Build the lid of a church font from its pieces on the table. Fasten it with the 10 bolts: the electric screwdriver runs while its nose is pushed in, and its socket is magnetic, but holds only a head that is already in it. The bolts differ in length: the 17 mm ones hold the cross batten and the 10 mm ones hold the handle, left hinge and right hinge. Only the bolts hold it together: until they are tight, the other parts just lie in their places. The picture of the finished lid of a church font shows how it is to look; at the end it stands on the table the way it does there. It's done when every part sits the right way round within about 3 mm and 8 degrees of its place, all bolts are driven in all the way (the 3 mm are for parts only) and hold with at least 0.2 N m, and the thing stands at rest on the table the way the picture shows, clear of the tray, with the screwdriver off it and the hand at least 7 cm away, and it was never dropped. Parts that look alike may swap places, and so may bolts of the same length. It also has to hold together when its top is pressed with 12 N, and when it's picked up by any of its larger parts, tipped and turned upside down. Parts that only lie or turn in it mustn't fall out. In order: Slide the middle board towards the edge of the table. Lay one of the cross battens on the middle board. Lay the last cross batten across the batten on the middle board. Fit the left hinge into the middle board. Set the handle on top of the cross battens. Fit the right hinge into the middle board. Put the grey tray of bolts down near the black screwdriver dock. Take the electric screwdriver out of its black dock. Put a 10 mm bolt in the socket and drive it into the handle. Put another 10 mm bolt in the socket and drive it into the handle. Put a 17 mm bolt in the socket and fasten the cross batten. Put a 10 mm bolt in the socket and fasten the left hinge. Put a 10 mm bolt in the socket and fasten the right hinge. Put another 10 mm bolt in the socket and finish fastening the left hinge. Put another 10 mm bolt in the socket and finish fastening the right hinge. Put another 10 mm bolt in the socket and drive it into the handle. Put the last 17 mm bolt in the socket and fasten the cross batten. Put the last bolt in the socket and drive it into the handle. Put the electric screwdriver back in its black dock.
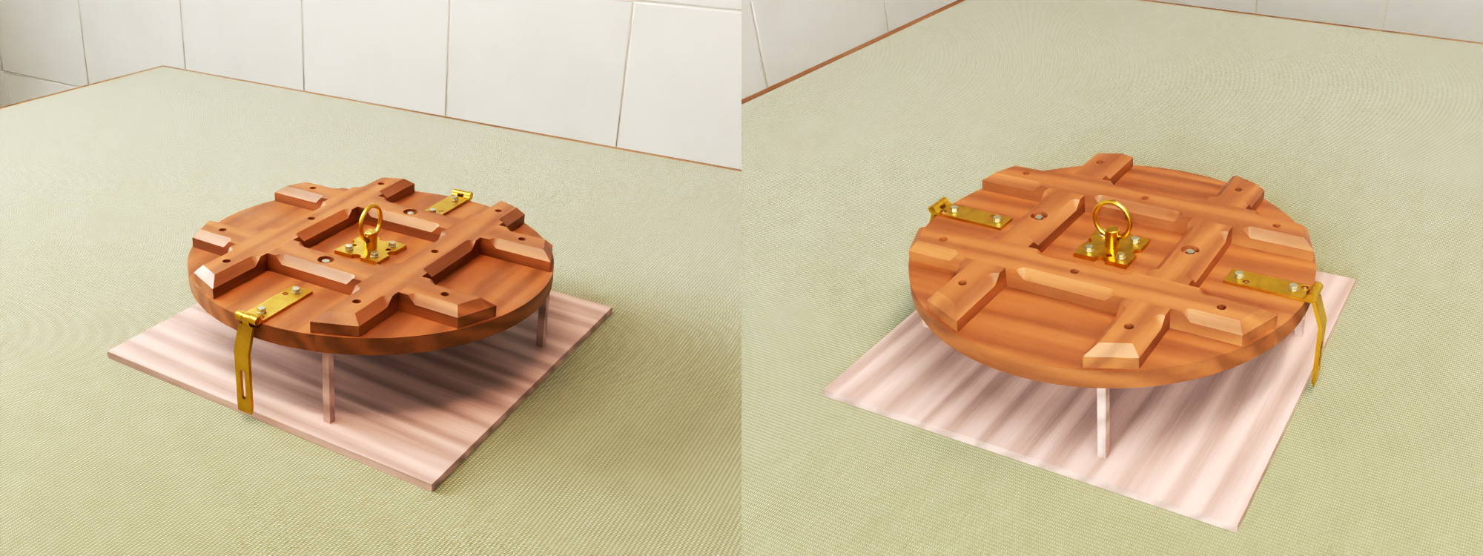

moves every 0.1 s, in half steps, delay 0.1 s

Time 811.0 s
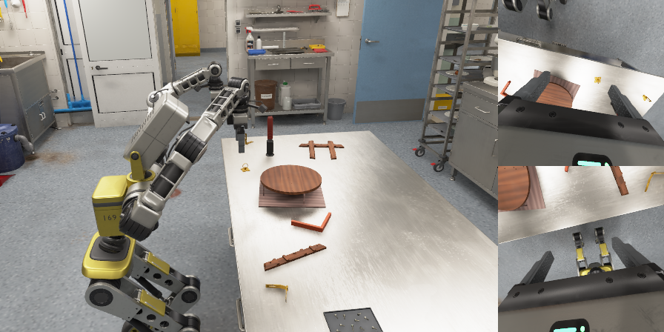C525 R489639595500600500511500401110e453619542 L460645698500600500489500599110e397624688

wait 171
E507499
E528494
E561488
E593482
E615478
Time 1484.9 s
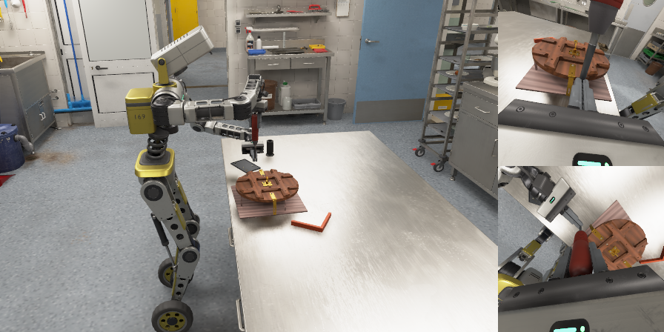C525 R504662708500600500592500461030e489617639 L504704708511523403401500488001e428679779

R498500502
hold
hold
R500500500
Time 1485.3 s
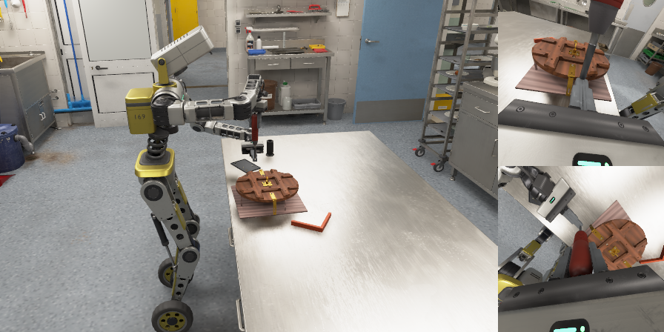C525 R504662709500600500592500461031e489617639 L503704708511523403401500488000e428679779

hold
hold
hold
hold
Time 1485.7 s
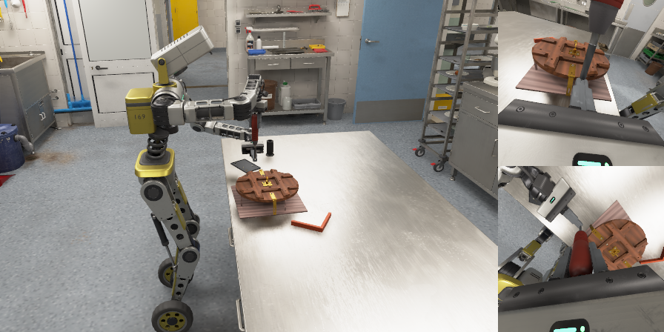C525 R504662708500600500592500461031e489617638 L504704708511523403401500488000e428679779

hold
hold
hold
hold
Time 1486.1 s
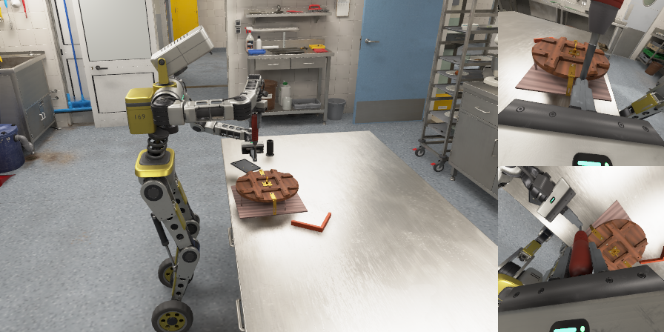C525 R504662708500600500592500461031e489617638 L504704708511523403401500488000e428679779

hold
hold
hold
hold
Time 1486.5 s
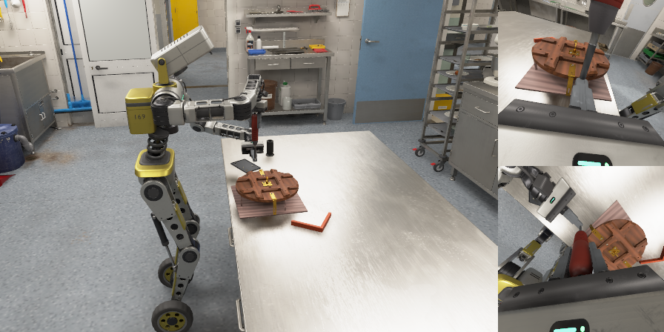C525 R504662708500600500592500461031e489617638 L503704708511523403401500488000e428679779

hold
hold
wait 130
L500498500500500500515
L500500500500500500512
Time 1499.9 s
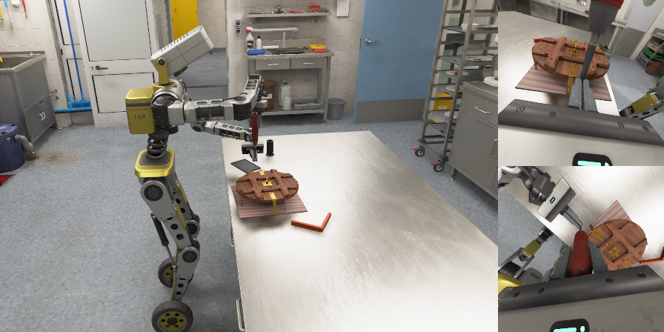C525 R504662708500600500592500461031e489617638 L503704708511523403401500488002e428679779

hold
hold
hold
L499498508
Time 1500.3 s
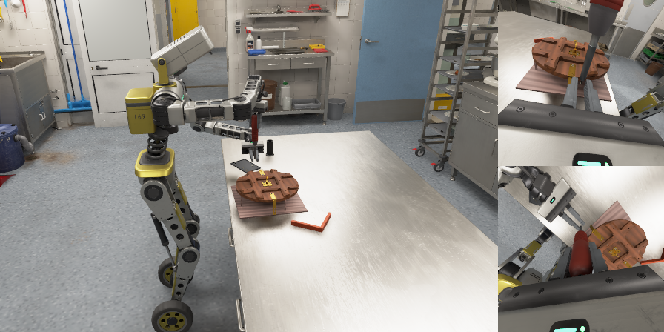C525 R504662709500600500592500461031e489617638 L504704708511523403401500488014e428679779

L496494522
R503494496 L495496538508504491500
R504488491e499488492 L495502550518510479500
R513490474 L498510548531516463500e503478531
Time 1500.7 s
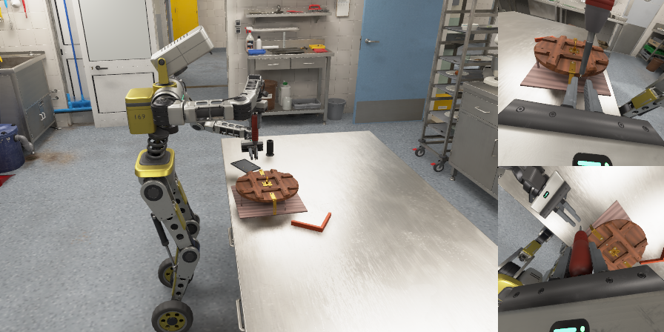C525 R504661708500600500592500461031e489617638 L503704714510526404401505491014e428678781

R522500455 L499522538542524448500
R527516442 L500526533549532442500
R527534440 L498532532551536444500
R523530453 L500530535550540446500
